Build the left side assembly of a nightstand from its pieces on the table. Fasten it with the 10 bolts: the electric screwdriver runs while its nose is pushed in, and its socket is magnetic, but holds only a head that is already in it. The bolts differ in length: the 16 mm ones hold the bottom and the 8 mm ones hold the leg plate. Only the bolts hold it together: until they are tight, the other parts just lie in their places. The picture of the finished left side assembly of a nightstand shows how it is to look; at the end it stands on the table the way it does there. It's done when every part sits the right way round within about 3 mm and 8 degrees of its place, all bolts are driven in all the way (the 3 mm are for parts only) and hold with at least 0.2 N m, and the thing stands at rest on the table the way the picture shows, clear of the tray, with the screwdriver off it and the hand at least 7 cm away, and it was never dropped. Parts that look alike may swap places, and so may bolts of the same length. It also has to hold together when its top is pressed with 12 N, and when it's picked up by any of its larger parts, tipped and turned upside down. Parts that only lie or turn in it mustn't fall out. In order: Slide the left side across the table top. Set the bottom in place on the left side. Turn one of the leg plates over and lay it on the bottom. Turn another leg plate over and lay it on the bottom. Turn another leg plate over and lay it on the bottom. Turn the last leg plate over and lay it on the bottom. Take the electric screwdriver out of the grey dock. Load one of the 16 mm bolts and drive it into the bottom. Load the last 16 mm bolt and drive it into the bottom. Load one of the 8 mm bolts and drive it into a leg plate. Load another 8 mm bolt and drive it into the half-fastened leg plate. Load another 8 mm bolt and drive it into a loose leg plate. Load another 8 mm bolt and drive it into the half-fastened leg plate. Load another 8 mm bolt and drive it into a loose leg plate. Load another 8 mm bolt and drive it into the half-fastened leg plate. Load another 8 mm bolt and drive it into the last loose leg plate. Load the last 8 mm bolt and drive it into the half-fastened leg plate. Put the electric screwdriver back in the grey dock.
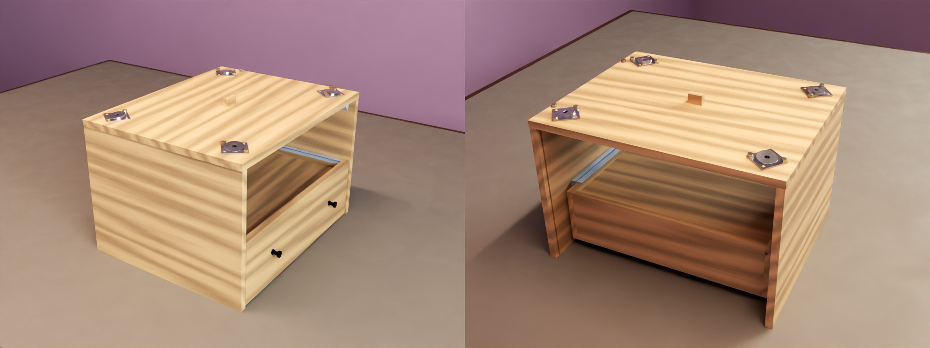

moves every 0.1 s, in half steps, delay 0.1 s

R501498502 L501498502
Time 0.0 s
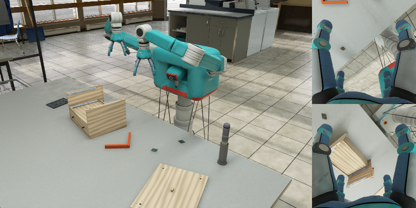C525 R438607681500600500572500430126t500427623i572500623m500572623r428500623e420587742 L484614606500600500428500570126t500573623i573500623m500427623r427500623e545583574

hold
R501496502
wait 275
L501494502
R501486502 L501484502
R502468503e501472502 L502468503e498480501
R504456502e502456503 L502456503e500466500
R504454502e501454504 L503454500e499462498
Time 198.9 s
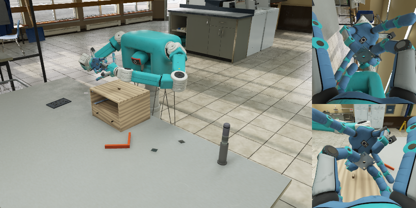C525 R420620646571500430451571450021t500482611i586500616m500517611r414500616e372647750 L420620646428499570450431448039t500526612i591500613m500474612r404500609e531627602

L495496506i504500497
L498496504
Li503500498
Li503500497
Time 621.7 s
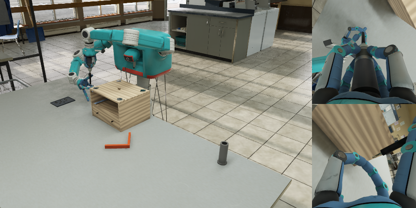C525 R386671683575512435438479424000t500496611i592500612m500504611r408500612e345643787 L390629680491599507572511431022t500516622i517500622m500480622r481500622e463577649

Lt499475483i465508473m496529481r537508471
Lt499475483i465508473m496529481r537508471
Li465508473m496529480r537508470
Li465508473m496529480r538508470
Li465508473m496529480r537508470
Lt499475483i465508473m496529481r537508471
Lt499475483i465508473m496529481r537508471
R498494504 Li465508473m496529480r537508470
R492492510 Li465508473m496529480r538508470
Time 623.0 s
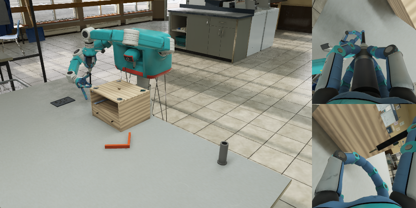C525 R383669685575512435438478425000t500495611i592500612m500504611r408500613e344641791 L391629679491599507572511431022t500516622i517500622m500480622r481500622e463577649

R455478537468490542500 L526470488i465508473m496529480r538508470
R461482528457484559500 L538462482t499475483i465508473m496529480r537508470
R467486522451480568500 L548460475t499475483i465508473m496529481r537508471
R472488519449476572500r496500497 L555462471t499475483i465508473m496529481r537508471
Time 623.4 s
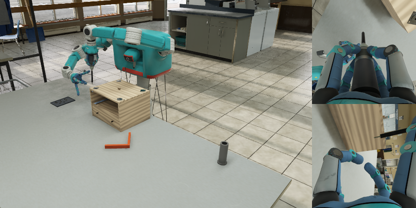C525 R372665694574521437456445429008t500489611i591500613m500510611r410500614e342635797 L396624677491599507572511432022t500516622i517500622m500480622r481500622e468573646

R473490518449474572500e499490513 L557464470t499475483i465508473m496529480r538508470
R474490515449470572500 L559466469t499475483i465508473m496529480r538508470
R474494515450466573500r497500497 L561470469t499475483i465508473m496529480r537508470
R473494513452462572500r497500497 L563474468t499475483i465508473m496529480r537508471
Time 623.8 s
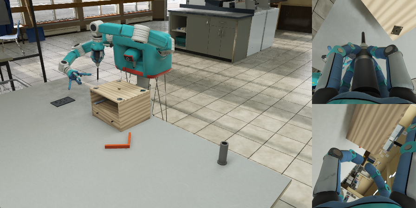C525 R366664697571537440508411455008t500489611i591500613m500511611r407500611e341632800 L408617670491599507572511432022t500516622i517500622m500480622r481500622e479569639

R473496513452458569500r497500497 L562474467t499475483i465508473m496529480r537508470
R474496512454454568500 L560474468t499475483i465508473m496529480r538508470
R473496510456452567500 L560476468499500498500t499475483i465508473m496529480r538508470
R472496509457448566500 L560478468498500497500i465508473m496529480r537508470
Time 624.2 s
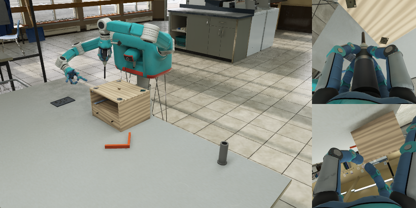C525 R359665700565553445562422498008t500489611i591500613m500511611r407500611e340630800 L421612662491599507572511431022t500516622i517500622m500480622r481500622e493568633

R473500510458444563500 L560478468498500497500t499475483i465508473m496529480r537508471
R473500510459442562500 L562480467498500497500t499475483i465508473m496529480r537508470
R473502510461440561500 L562480467496500498500t499475483i465508473m496529480r538507470
R474502508465436559500 L563482468495500496500t499475483i465508473m496529480r538507470
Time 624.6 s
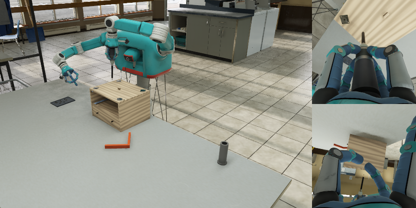C525 R353665702557566452581466548008t500489611i591500613m500511611r407500611e339628799 L434609655493600506572509431022t500516622i517500622m500480622r481500622e506567629

R474504508466432558500 L563484468t499475483i465508473m496529480r537508470
R474504508468430557500 L564486466498500497500i465508473m496529480r537508470
R475506509471428555500 L564486466498500497500t499475483i465508473m496529480r537508470
R475508509473428551500 L562486467497500495500t499475483i466508473m496529480r538507470
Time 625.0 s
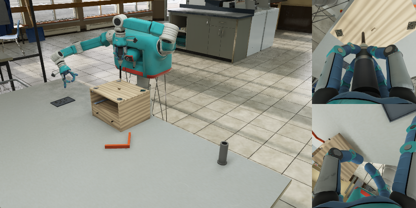C525 R347667704549577459556508582008t500489611i591500613m500511611r407500611e339627796 L446606648495600503572506431022t500516622i517500622m500480622r481500622e519567628

R473508506475424550500 L562488467t499475483i466508473m496529480r538507470
R474510505478422548500 L562490467496500498500t499475483i465508473m496529480r538507470
R477512505482420545500 L562494467495500496500i465508473m496529480r537507470
R476512506482418543500 L562498467t499475483i466508473m496529480r537507470
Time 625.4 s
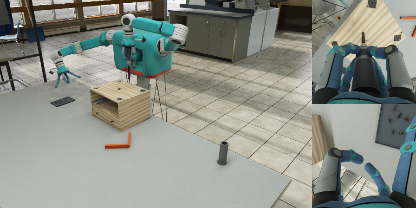C525 R340670705537587469487538592008t500489611i591500613m500511611r407500611e338625792 L461605639497600501572503431022t500516622i517500622m500480622r481500622e532568629

R476514506486416540500 L560504468498500497500t499475483i466508473m496529480r538507470
R478514503487414539500 L559512469498500497500t499475483i466508473m496529480r538507470
R478516503491412537500 L552520473498500497500t499475483i466508473m496529480r538507470
R479518504494412535500 L543526479t499475483i466508473m496529480r538507470
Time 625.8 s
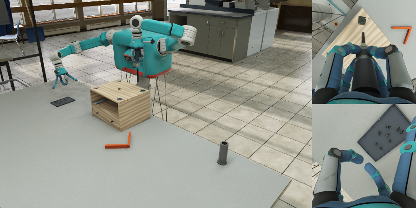C525 R335674706525594479426533559008t500489611i591500613m500511611r407500611e338624788 L474607632500600499572499431022t500516622i517500622m500480622r481500622e545571631

R482520505498410530500 L532528484t499475482i466508473m496529480r537507470
R482520502500410529500 L522526490499500498500t499475482i466508473m496529480r537507470
R484524501502410525500 L512518497t499475483i466508473m496529480r538507470
R484530501505412523500 L504508499t499475483i466508473m496529480r538507470
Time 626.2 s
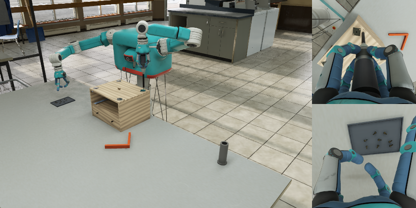C525 R330679707513599490401513497008t500489611i591500613m500511611r407500611e338623784 L482614628501600498572498431022t500516622i517500622m500480622r481500622e552574633

R487536502508422519500 L503500501t499475483i466508473m496529480r538507470
R489540502506438513500 Lt499475483i466508473m496529480r538507470
R491536504504458509500 L501496502t499475483i466508473m496529480r538507470
R494528502502478506500 Lt499475483i466508473m496529480r538507470
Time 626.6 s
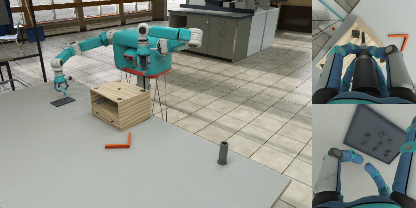C525 R326688707503600499418502443008t500489611i591500613m500511611r407500611e339624779 L482615627501600498572498431022t500516622i517500622m500480622r481500622e553574634

R498516501 Lt499475483i466508473m496529480r538507470
R501504502500498500500 Lt499475483i466508473m496529480r538507470
Lt499475483i466508473m496529480r538507470
Lt499475483i466508473m496530480r538507470
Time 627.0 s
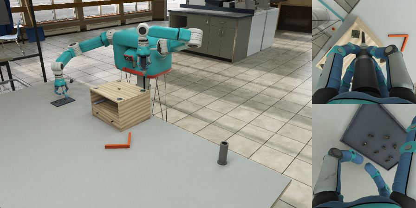C525 R325692708500600500424500435008t500489611i591500613m500511611r407500611e339626778 L482616627501600498572498431022t500516622i517500622m500480622r481500622e553574634

Lt499475483i466508473m496530480r538507470
R500496500 Lt499475483i466508473m496530480r538507470
Lt499475483i466508473m496529480r538507470
Lt499475483i466508473m496530480r538507470
Lt499475483i466508473m496530480r538507470
Lt499475483i466508473m496530480r538507470
Lt499475483i466508473m496530480r538507470
Lt499475483i466508473m496530480r538507470
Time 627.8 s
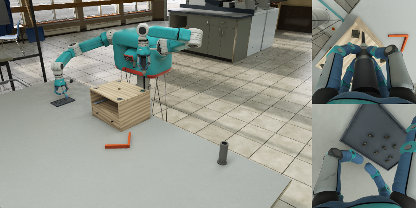C525 R325692708500600500424500435008t500489611i591500613m500511611r407500611e339626778 L482615627501600498572498431022t500516622i517500622m500480622r481500622e553574634

Lt499475483i466508473m496530480r538507470
Lt499475483i466508473m496530480r538507470
Lt499475483i466508473m496530480r538507470
Lt499475483i466508473m496530480r538507470
L501496502t499475483i466508473m496530480r538507470
L499498503t499475483i466508473m496530480r538507470
Lt499475483i466508473m496530480r538507470
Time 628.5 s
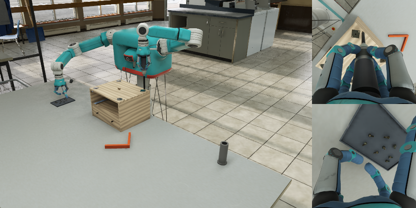C525 R325692708500600500424500435008t500489611i591500613m500511611r407500611e339626778 L482616627501600498572498431022t500516622i517500622m500480622r481500622e553574634

Lt499475483i466508473m496530480r538507470
L502496503t499475483i466508473m496530480r538507470
L502498503t499475483i466508473m496530480r538507470
L501498502t499475483i466508473m496530480r538507470
L500498500t499475483i466508473m496530480r538507470
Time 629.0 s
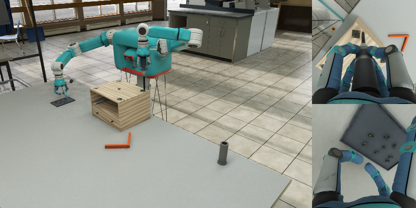C525 R325692708500600500424500435008t500489611i591500613m500511611r407500611e339626778 L482616628501600498572498431022t500516622i517500622m500480622r481500622e553574634

L501498502t499475483i466508473m496530480r538507470
L501500502t499475483i466508473m496530480r538507470
Lt499475483i466508473m496530480r538507470
L501498502t499475483i466508473m496530480r538507470
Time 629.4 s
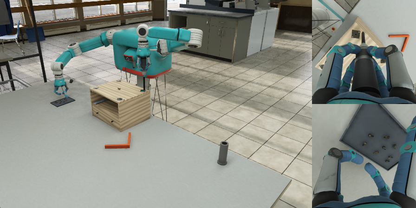C525 R325692708500600500424500435008t500489611i591500613m500511611r407500611e339626778 L482617628501600498572498431022t500516622i517500622m500480622r481500622e553575633

L501500502t499475483i466508473m496530480r538507470
Lt499475483i466508473m496530480r538507470
Lt499475483i466508473m496530480r538507470
Lt499475483i466508473m496530480r538507470
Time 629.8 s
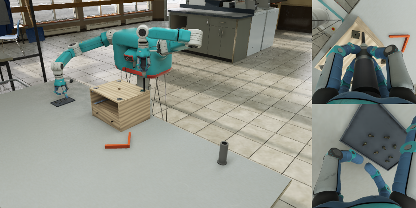C525 R325692708500600500424500435008t500489611i591500613m500511611r407500611e339626778 L482618628501600498572498431022t500516622i517500622m500480622r481500622e553575633

Lt499475483i466508473m496530480r538507470
Lt499475483i466508473m496530480r538507470
Lt499475483i466508473m496530480r538507470
Lt499475483i466508473m496530480r538507470
L501498502t499475483i466508473m496530480r538507470
L501504502t499475483i466508473m496530480r538507470
L503508501t499475483i466508473m496530480r538507470
L503508501t499475483i466508473m496530480r538507470
L501504502t499475483i466508473m496530480r537507470
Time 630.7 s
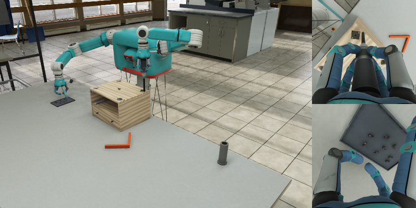C525 R325692708500600500424500435008t500489611i591500613m500511611r407500611e339626778 L482619628501600498572498431022t500516622i517500622m500480622r481500622e553575633

Lt499475483i466508473m496530480r537507471
Lt499475483i466508473m496530480r537507470
Lt499475483i466508473m496530480r538507470
Lt499475483i466508473m496530480r538507470
L503504501t499475483i466508473m496530480r537507470
L503506501t499475484i466508474m496530480r537507471
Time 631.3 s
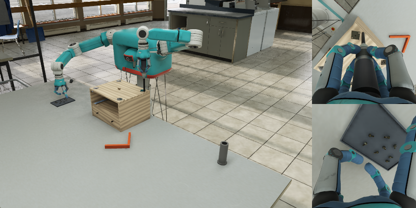C525 R325692708500600500424500435008t500489611i591500613m500511611r407500611e339626778 L482620628501600498572498431022t500516622i517500622m500480622r481500622e553576633

L501506502i466508474m496530480r537507471
L501506502t499475483i466508473m496530480r537507470
Lt499475483i466508473m496530480r537507470
L503506501t499475483i466508473m496530480r537507470
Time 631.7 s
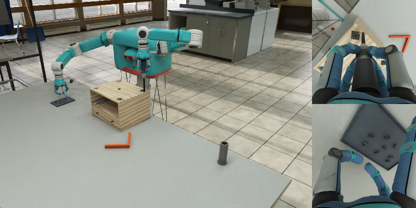C525 R325692708500600500424500435008t500489611i591500613m500511611r407500611e339626778 L482620628501600498572498431022t500516622i517500622m500480622r481500622e553576633

Lt499475484i466508474m496530480r537507471
L502506499t499475483i466508473m496530480r537507471
L502508499t499475483i466508473m496530480r537507470
Lt499475483i466508473m496530480r538507470
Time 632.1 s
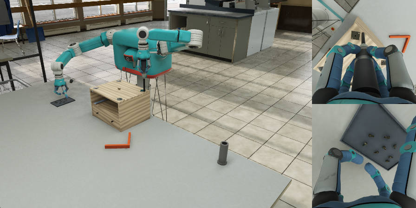C525 R325692708500600500424500435008t500489611i591500613m500511611r407500611e339626778 L482621628501600498572498431022t500516622i517500622m500480622r481500622e553576633

Lt499475483i466508473m496530480r538507470
Lt499475483i466508473m496530480r537507470
Li466508474m496530480r537507471
L503506501t499475483i466508473m496530479r537507470
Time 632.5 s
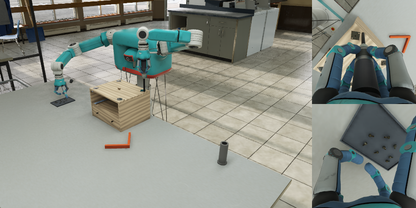C525 R325692708500600500424500435008t500489611i591500613m500511611r407500611e339626778 L482621628501600498572498431022t500516622i517500622m500480622r481500622e553576633

L503508501t499475483i466508473m496530480r537507470
Li466508474m496530480r537507471
Lt499476484i466508474m496530480r537507471
Lt499475484i466508474m496530480r537507471
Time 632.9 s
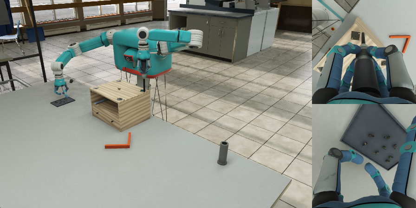C525 R325692708500600500424500435008t500489611i591500613m500511611r407500611e339626778 L482621628501600498572498431022t500516622i517500622m500480622r481500622e553576633

Lt499475483i466508474m496530480r537507471
Lt499475483i466508474m496530480r537507471
L502508499t499475483i466508473m496530480r537507470
Li466508474m496530480r537507471
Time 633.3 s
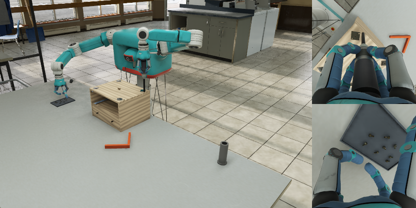C525 R325692708500600500424500435008t500489611i591500613m500511611r407500611e339626778 L482621628501600498572498431022t500516622i517500622m500480622r481500622e553576633

Lt499475483i466508473m496530480r537507470
Lt499475483i466508473m496530480r537507470
Lt499475483i466508473m496530480r537507470
Lt499475483i466508474m496530480r537507471
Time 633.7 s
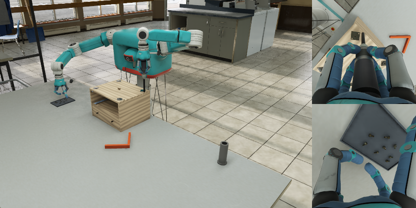C525 R325692708500600500424500435008t500489611i591500613m500511611r407500611e339626778 L482621628501600498572498431022t500516622i517500622m500480622r481500622e553576633

L501506502t499475483i466508474m496530480r537507471
L501508502t499475483i466508473m496530480r537507470
Lt499476484i466508474m496530480r537507471
Lt499476484i466508474m496530480r537507471
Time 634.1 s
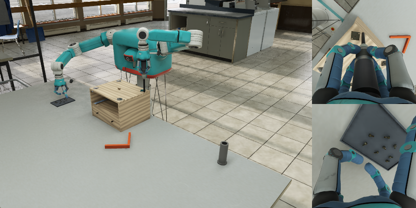C525 R325692708500600500424500435008t500489611i591500613m500511611r407500611e339626778 L482622628501600498572498431022t500516622i517500622m500480622r481500622e553576633

R504502499 Lt499475483i466508474m496530480r537507471
R506508498500502500500 Lt499475483i466508474m496530480r537507471
R511518498 Lt499475483i466508473m496530480r537507470
R513524498500502500500 Lt499475484i466508474m496530480r537507471
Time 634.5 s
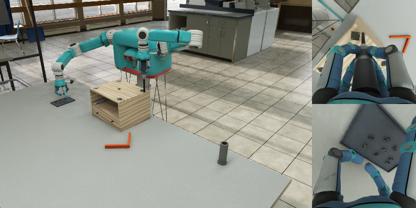C525 R326694708500600500423500436008t500489611i591500613m500511611r407500611e340627777 L482622628501600498572498431022t500516622i517500622m500480622r481500622e553576633

R512526500500502500500 Lt499475484i466508474m496530480r537507471
R510526501 L503508501i466508474m496530480r537507471
R507522500 Li466508474m496530480r537507471
R504516499 L502506499500500500500i466508474m496530480r537507471
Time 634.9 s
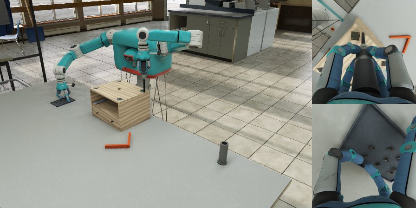C525 R329700707500600500423500437008t500489611i591500613m500511611r407500611e341630777 L482622628501600498572498431022t500516622i517500622m500480622r481500622e553576633

R502510499 L502506499t499475483i466508474m496530480r537507471
R500508500 Lt499475483i466508474m496530480r538507470
R501504502 L503508501t499475483i466508473m496530480r538507470
R501502502 Lt499476484i466508474m496530480r537507471
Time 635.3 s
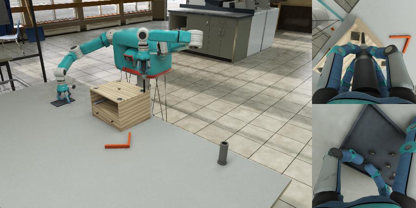C525 R329703707500600500423500437008t500489611i591500613m500511611r407500611e341632776 L482622628501600498572498431022t500516622i517500622m500480622r481500622e553576633

Lt499476484i466508474m496530480r537507471
Rt500499501 Lt499476484i466508474m496530480r537507472
Rm500501501 Lt499475483i466508474m496530480r537507472
Rt500498501 Lt499475483i466508474m496530480r537507471
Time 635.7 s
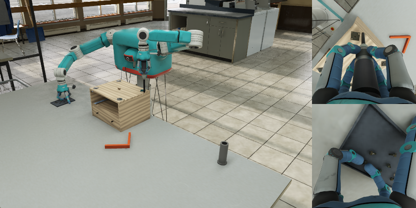C525 R329703707500600500423500437008t500489610i591500613m500511610r407500611e342632776 L482622628501600498572498431022t500516622i517500622m500480622r481500622e554576633

Lt499476484i466508474m496530480r537507471
Lt499476484i466507474m496530480r537507471
Rt500504501i505500496m500496501 Lt499475483i466507474m496530480r537507471
Lt499475483i466507474m496530480r537507471
Rt500504501m500496501 Lt499475483i466507473m496530479r537507471
Rt500504500m500495500 Lt499476484i466507474m496530480r537507472
Rt500501500m500499500 Lt499476484i466507474m496530480r537507472
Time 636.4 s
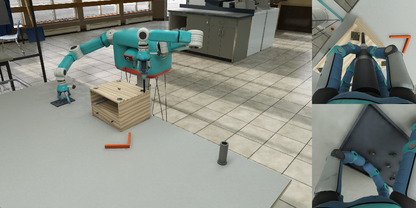C525 R329703707500600500423500437001t500493611i595500610m500507611r407500611e342632776 L482622628501600498572498431022t500516622i517500622m500480622r481500622e554576633

Ri499500500r498500498 Lt499475483i466507474m496530480r537507471
Lt499475483i466507474m496530480r537507471
Lt499476483i466507474m496530480r537507471
Ri501500499r498500498 Lt499476484i466507474m496530480r537507472
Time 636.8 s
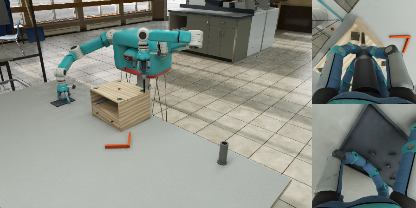C525 R329703707500600500423500437000t500494611i595500610m500506611r407500611e342632776 L482622628501600498572498431022t500516622i517500622m500480622r481500622e554576633

Rt500501499m500498498r498500498 Lt499475483i466507473m496530479r537507471
Rt500502498i501500499m500495497r500500499 Lt499476483i466507474m496530480r537507471
Ri499500501r501500501 Lt499476484i466507474m496530480r537507471
Rt500503498i498500502r502500502 Lt499476484i466507474m496530480r537507472
R501498502500502500500i497500502m500494496r503500502 Lt499476484i466507474m496530480r537507472
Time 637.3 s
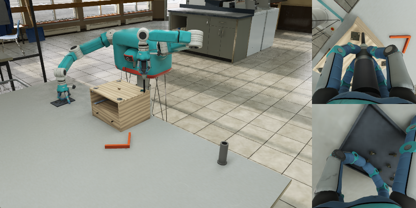C525 R329703707500600500423500437000t500494610i590500614m500506610r409500614e342632776 L482622628501600498572498431022t500516622i517500622m500480622r481500622e554576633

R501494502i496500503r504500503 Lt499476483i466507474m496530480r537507471
R500486500i496500503r505500503 Li466507474m496530480r537507471
R502476499t500504498i495500503r505500504 Lt499476484i466507474m496530480r537507471
R502472499i497500502r504500503 Lt499476484i466507474m496530480r537507471
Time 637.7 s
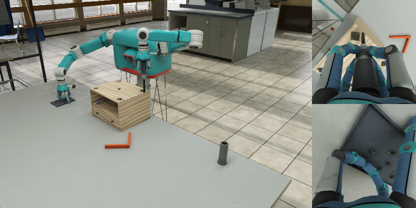C525 R329703708500600500422500437000t500494610i588500616m500506610r412500616e341631777 L482622628501600498572498431022t500516622i517500622m500480622r481500622e554576633

R502474499i498500501r504500503 Lt499476484i466507474m496530480r537507471
R500480500i497500502r502500501 Lt499476484i466507474m496530480r537507472
R500488500r499500500 Lt499476484i466507474m496530480r537507471
Ri497500502 Lt499476484i466507474m496530480r537507471
